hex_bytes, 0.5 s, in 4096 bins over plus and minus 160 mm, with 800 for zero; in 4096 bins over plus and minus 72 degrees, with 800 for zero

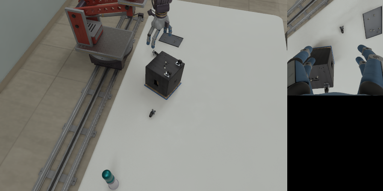R 86 796 891, 0 100 0, 72 0 70, 119, tips 19 -68 147, 18 67 147, -18 67 147, -18 -67 147. Base. Camera 1001, 0 84 54, 100 0 0

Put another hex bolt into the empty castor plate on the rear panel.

942C43ABA8077F98A50008007D980080081A80380081D8008007E1803800800800
